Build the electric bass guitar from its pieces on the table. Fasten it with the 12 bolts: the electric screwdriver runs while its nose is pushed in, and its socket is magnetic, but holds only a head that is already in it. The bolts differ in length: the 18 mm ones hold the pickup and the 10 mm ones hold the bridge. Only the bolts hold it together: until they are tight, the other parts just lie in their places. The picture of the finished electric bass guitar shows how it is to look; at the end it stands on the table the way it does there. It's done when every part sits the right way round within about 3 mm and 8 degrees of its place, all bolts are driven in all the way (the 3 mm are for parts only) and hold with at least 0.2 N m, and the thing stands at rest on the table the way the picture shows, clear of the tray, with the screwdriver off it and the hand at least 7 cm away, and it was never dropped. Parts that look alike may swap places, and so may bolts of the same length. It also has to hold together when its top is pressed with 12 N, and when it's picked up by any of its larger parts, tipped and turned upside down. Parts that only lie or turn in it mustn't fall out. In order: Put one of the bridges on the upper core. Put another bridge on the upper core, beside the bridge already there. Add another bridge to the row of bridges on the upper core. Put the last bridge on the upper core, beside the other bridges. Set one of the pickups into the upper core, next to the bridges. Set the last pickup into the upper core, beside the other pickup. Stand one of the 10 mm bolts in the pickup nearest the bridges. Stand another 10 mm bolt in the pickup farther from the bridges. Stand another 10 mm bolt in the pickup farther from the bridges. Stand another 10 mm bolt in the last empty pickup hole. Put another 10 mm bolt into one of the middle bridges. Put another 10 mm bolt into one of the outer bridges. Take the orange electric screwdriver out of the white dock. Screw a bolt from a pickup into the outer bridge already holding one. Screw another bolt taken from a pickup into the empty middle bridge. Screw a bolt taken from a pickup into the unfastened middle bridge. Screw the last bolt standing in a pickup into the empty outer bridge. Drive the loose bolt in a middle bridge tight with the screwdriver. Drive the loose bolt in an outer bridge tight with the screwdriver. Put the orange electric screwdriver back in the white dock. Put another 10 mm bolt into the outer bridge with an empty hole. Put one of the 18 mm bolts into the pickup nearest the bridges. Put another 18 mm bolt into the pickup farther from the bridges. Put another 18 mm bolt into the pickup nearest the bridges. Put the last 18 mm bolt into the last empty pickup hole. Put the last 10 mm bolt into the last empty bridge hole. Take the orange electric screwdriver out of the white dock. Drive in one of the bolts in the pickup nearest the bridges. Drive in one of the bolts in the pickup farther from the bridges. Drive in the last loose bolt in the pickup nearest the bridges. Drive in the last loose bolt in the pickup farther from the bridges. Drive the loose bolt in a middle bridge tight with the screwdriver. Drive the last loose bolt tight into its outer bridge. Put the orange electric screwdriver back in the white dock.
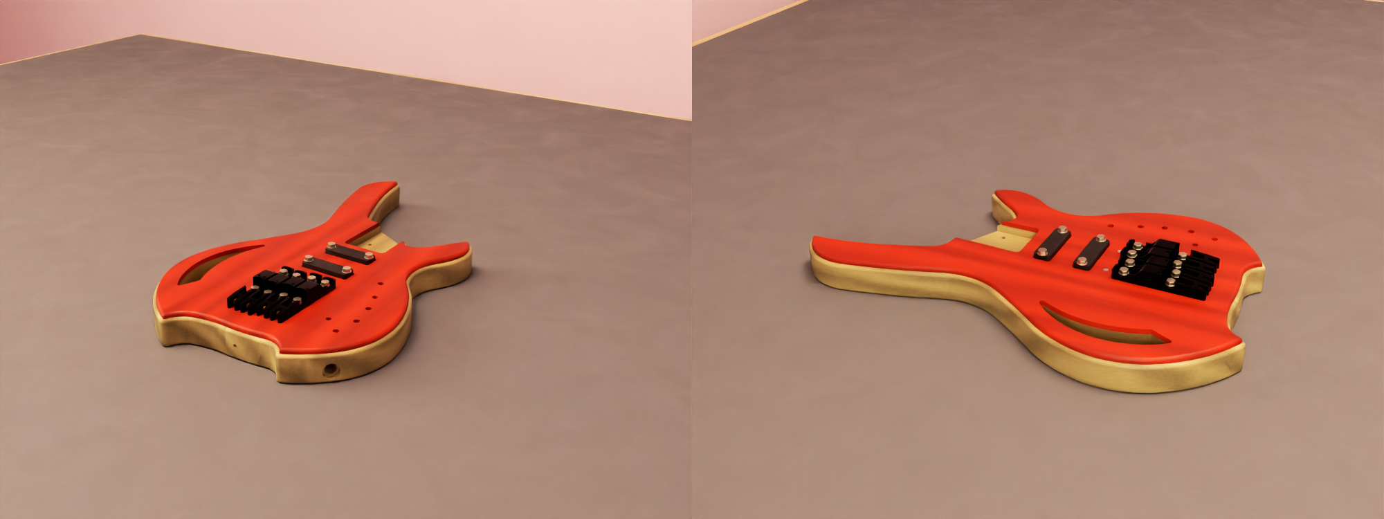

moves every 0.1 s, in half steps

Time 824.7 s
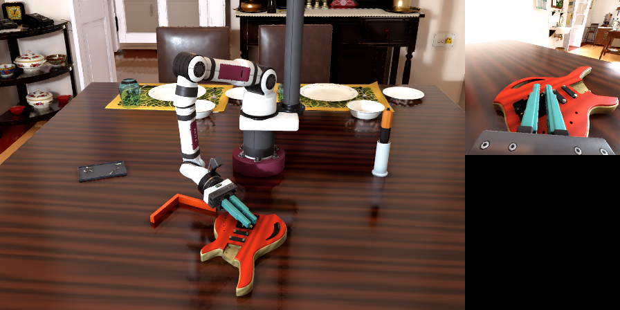C525 R508667504563524426423509437010

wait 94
R500496500
R500488500
R505480503502498502500
R517472508507492505500
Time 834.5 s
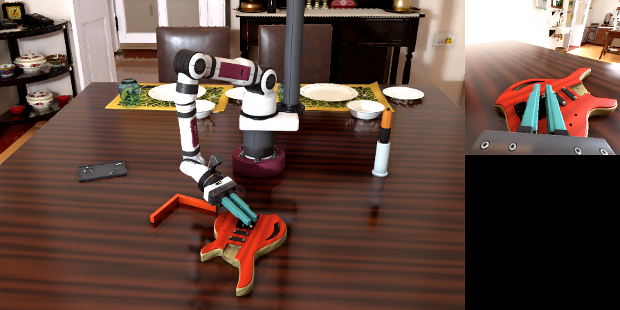C525 R508665504563524427423509437010

R530472514512486510536
R542478522514482514500
R547486530518478516500
R551494535521476519500
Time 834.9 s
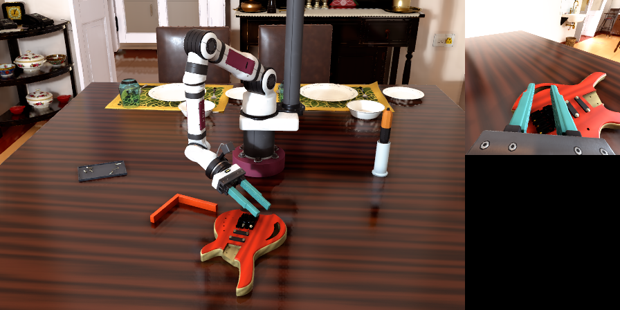C525 R516661509568538438430509429037

R554496537521476521500
R556490538521476521500
R556484540521476521500
R556480540521476521500
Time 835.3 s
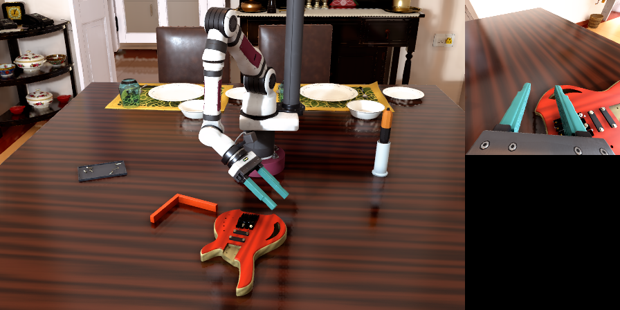C525 R527659517570557457441511420046

R557478542519476522500
R559478544520476523500
R563476544520476523500
R565474545518476524500
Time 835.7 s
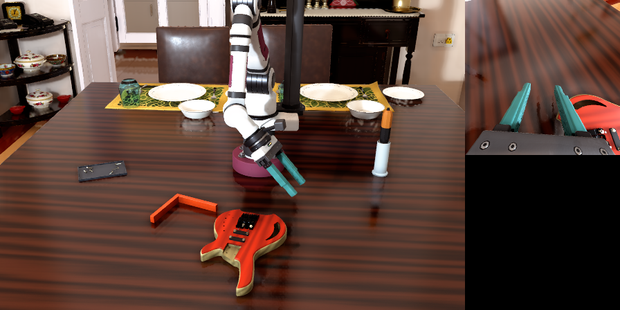C525 R540654526563574477453514413046

R568472549518476524500
R570470555516476526500
R571468557514476526500
R573468558512476527500
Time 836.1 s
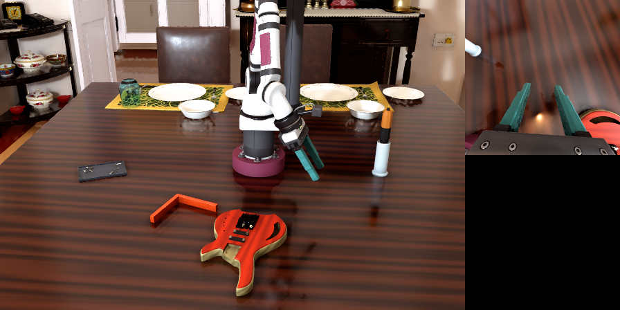C525 R554648537550587495465515408046

R575468562512478527500
R576466564512480527500
R576464564510480527500
R574466566510482529500
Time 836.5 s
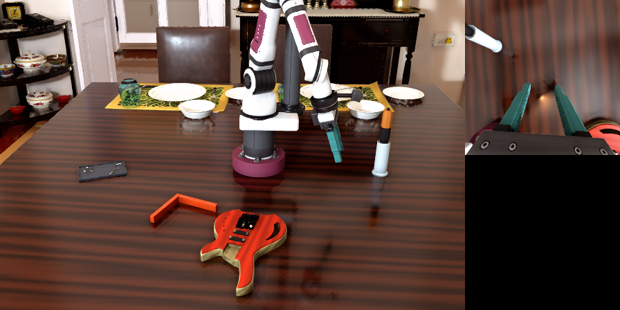C525 R569641550530595507475515404046

R572466567508484529500
R572464567506484529500
R568460563504486530500
R563450560504488528500
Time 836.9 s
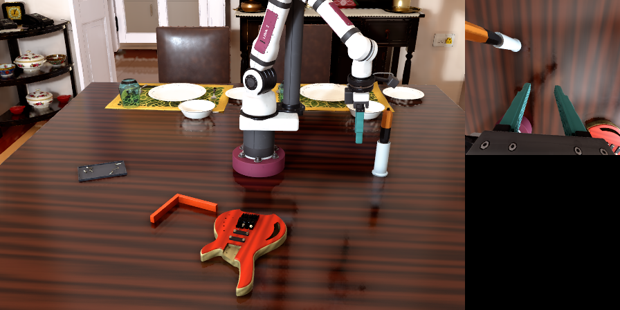C525 R584633563507599512483513402046

R561442558502488526500
R559442560500488526500
R557450563497490525500
R553466563495490525500
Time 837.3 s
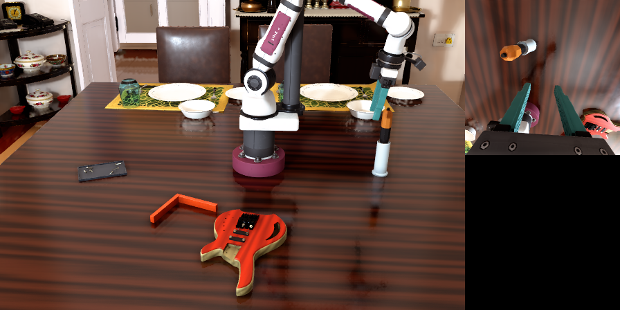C525 R596621575487599510489508401046

R549480562495490523500
R542494557495492519500
R535506550494494515500
R528512540495496511500
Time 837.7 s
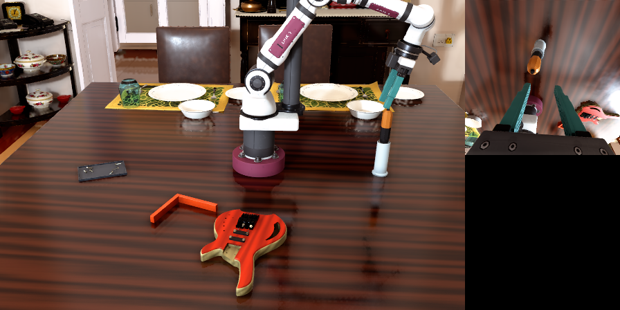C525 R605619587472596503494502400046

R518514530497498507500
R511512519499500504500
R508508511
hold
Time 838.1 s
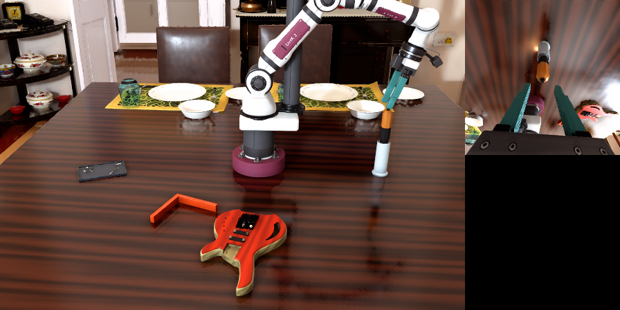C525 R608621591468595501495499400046

hold
hold
hold
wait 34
R500508500
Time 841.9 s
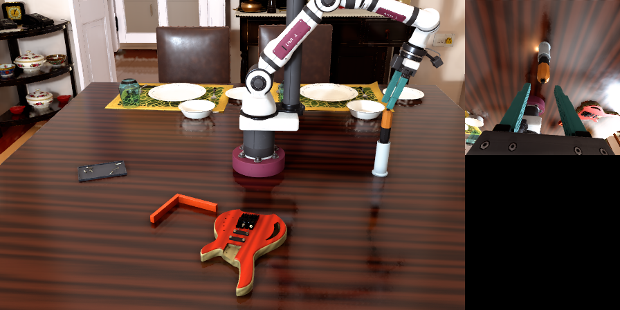C525 R608621591469595501495500400046

R500518500
R500530500
R502542500
R502556500
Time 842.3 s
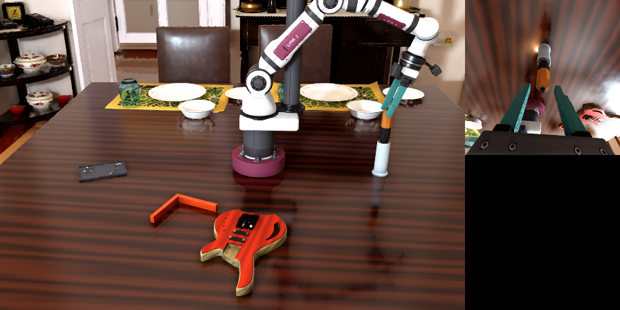C525 R608629591468595501495500400046

R500566500
R500566500
R500560500500500500500
R500550500
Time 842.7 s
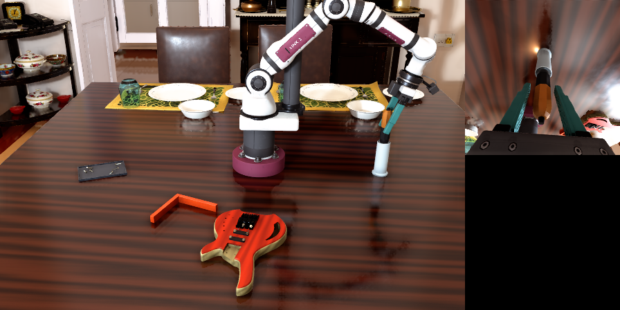C525 R608642591468595501495500400046

R500540500
R500530502
R500520500500500498471
R500512500
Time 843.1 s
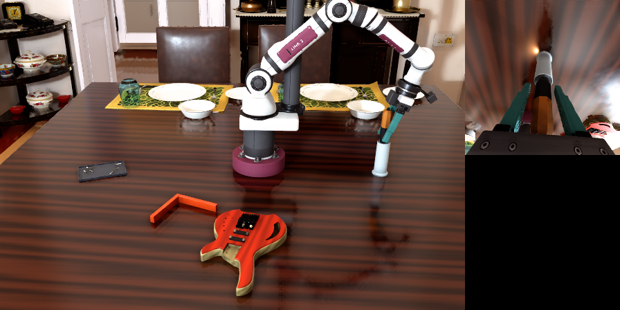C525 R608647591468595501495500400046

hold
hold
hold
hold
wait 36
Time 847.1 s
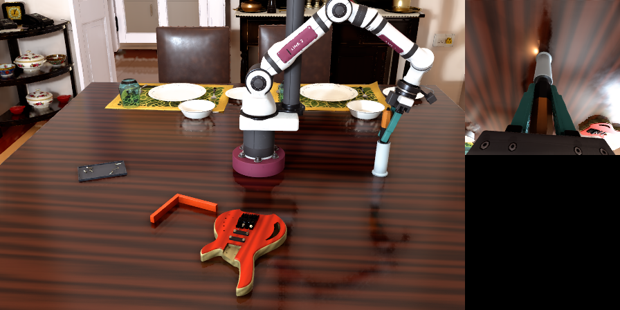C525 R608648591468595501495499400027

R500492500
R500482500
R502464500
R502446500
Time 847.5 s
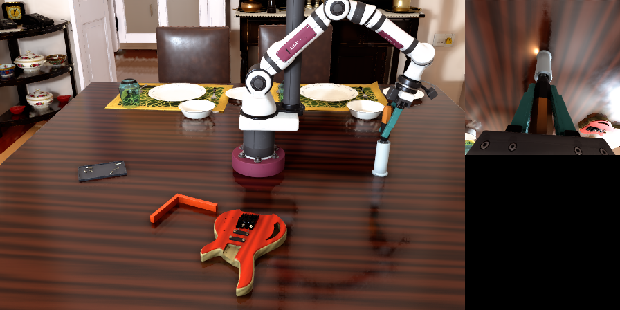C525 R608644591469595501495500400027

R500430500
R500416500
R493410495500504502500
R484412484501508504500
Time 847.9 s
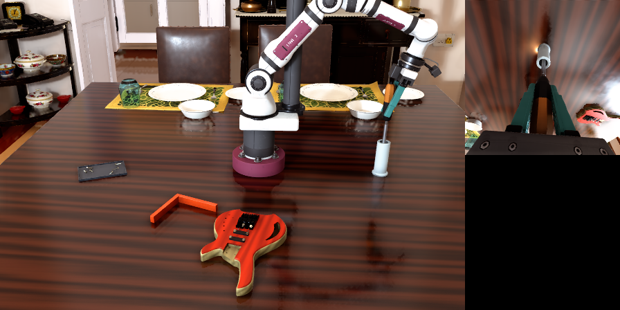C525 R607626591469595502493500400027

R463432465501514504500
R440460446501524506500
R426480436501530506500
R422488434501530506500
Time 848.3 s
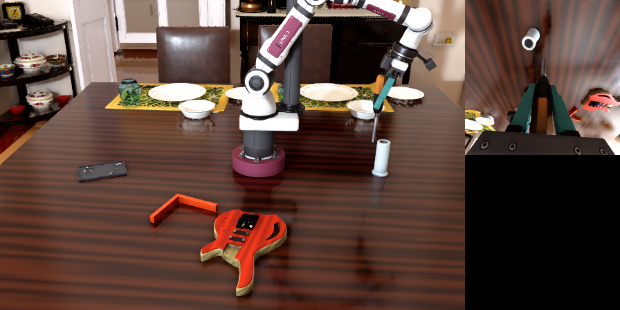C525 R595618580468594509476501403027

R420492433501530506500
R418494433501530508500
R418496433501530506500
R420496433501530504500
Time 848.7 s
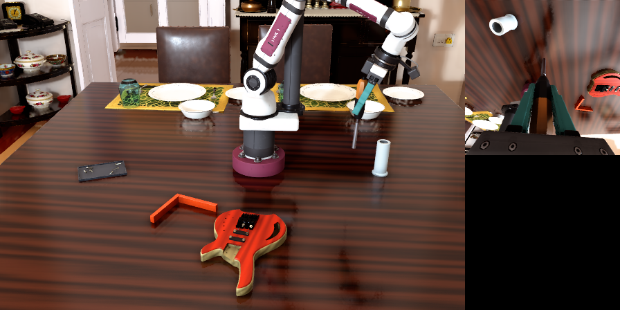C525 R578617566469593518455502411027

R420498435499530504500
R420500435499530504500
R418500435499530504500
R418500435499530504500
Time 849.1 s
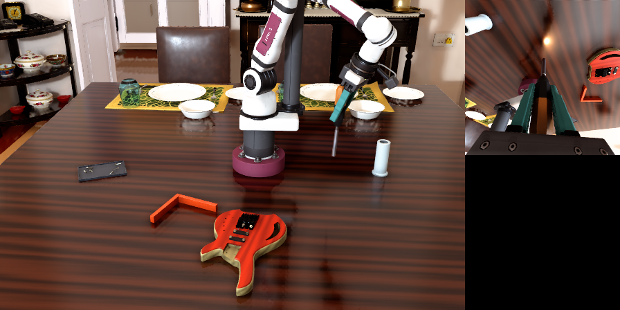C525 R561617553472593525436502423027

R418500437499530504500
R417500439498530502500
R415500441496530503500
R413500442496530503500
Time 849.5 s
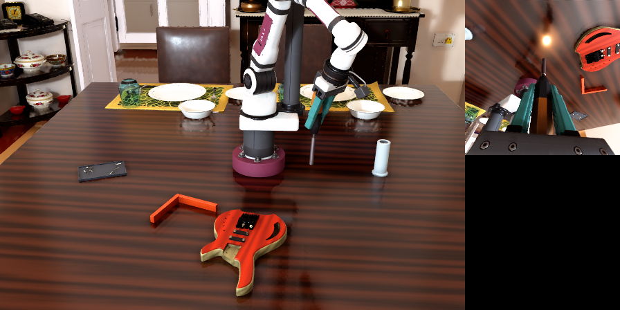C525 R544617541478593530421501439027

R413500442496530503500
R413500442494530501500
R415502441494530501500
R413504442496530503500
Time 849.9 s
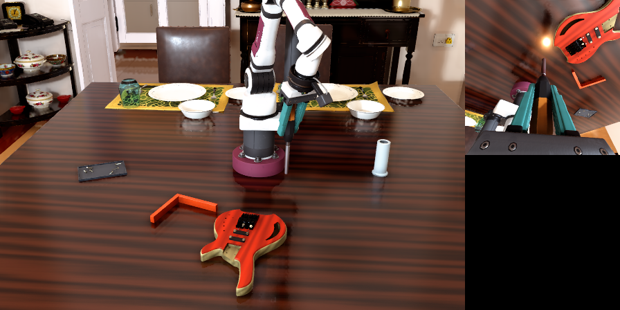C525 R526617529486594532409500458027

R413510442496528503500
R415516441496528501500
R420524447496526501500
R424530450496524501500
